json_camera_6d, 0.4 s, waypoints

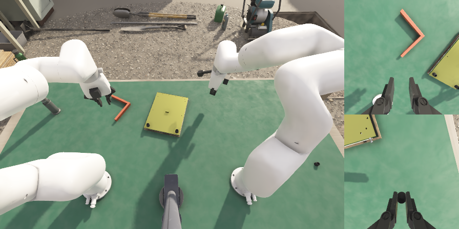R 230 -135 920, 0 55 84, 46 -74 48, 16. L -308 -64 752, 1 54 84, 96 -25 15, 30. Camera 795, 0 -55 -84
{"right": {"position": [0.230, -0.135, 0.920], "rotation": [-0.887, -0.384, 0.255, 0.462, -0.743, 0.485], "gripper": 0.016}, "left": {"position": [-0.308, -0.064, 0.752], "rotation": [-0.291, -0.803, 0.519, 0.957, -0.249, 0.151], "gripper": 0.030}}

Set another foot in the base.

{"right": {"position": [0.111, -0.133, 0.918], "rotation": [-0.887, -0.385, 0.254, 0.461, -0.743, 0.485], "gripper": 0.000}, "left": {"position": [-0.308, -0.064, 0.752], "rotation": [-0.292, -0.803, 0.520, 0.956, -0.248, 0.155], "gripper": 0.030}}
